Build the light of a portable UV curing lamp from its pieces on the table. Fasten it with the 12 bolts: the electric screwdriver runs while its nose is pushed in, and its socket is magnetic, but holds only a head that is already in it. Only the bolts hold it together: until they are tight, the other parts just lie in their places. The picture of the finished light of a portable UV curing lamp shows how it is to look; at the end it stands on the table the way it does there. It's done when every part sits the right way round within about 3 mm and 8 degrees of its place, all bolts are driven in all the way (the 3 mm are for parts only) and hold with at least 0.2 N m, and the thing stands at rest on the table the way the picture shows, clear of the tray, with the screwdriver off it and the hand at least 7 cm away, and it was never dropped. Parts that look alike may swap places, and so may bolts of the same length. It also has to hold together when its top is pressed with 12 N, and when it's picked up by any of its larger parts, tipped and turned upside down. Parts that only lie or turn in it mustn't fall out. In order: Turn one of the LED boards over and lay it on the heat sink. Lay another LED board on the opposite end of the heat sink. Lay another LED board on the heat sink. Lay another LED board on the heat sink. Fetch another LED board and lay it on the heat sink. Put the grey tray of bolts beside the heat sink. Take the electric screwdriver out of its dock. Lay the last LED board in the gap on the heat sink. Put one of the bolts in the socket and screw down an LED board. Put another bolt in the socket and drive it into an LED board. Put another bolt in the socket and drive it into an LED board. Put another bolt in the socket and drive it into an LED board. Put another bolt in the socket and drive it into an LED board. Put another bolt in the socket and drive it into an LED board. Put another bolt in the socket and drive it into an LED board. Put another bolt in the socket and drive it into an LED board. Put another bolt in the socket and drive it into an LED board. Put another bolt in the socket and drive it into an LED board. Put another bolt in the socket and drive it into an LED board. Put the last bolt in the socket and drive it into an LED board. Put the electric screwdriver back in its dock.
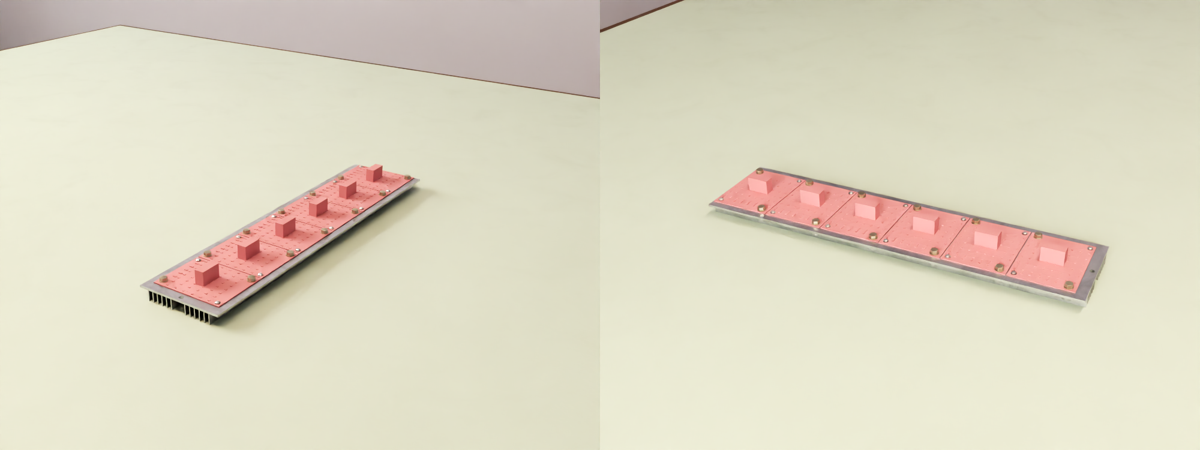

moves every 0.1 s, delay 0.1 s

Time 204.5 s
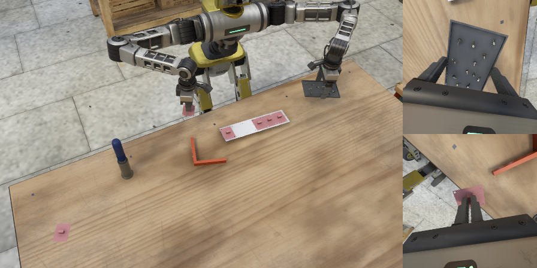C554 R490752467500600500490500400006e424698497 L632748490499600500507500600096e661697555

L503511506500519500500
L503511506500519500500
L502512507500518500500
L503511507500518499500
L503511506500518500500
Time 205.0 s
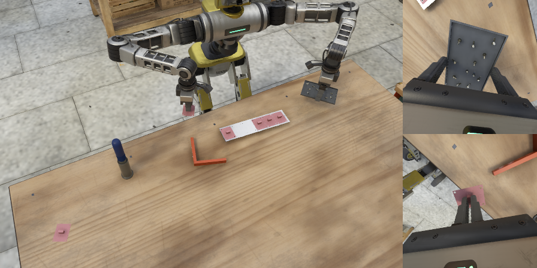C554 R490752467500600500490500400006e424698497 L633756493499600500542500591096e663701559

L503512505500519500500
L503512506500519500500e501502505
L503511506500518500500
L503511505500517500500
L503513505500516500500
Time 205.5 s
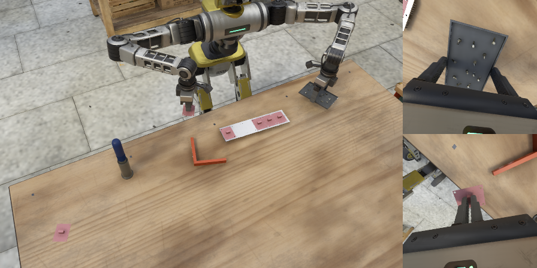C554 R490752467500600500490500400006e424698497 L635764496499600500571500571096e664703562

L504513505500515500500
L503513505500513500500
L501512503500510500500
L500511502500508500500
L501510501500506500500
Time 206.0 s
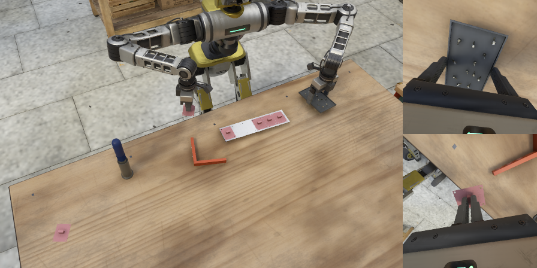C554 R490752467500600500490500400006e424698497 L637772498499600500587500550096e664707564

L501509501500504500500
L500507501500502500500
L499505501
L499503500
L500501500500501500500
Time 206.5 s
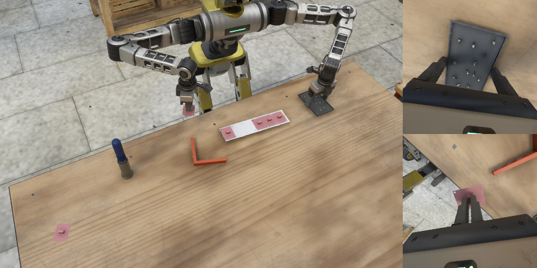C554 R490752467500600500490500400006e424698497 L637779499499600500590500544096e664708564

L500499499
hold
hold
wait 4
L500501500500500500514
hold
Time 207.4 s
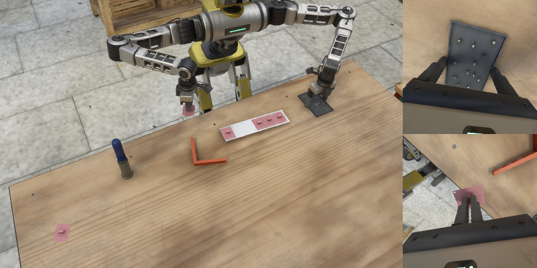C554 R490752467500600500490500400006e424698497 L637779499500600501590500543096e664709563

hold
L500501501500500500500
hold
L500498501
L500495500
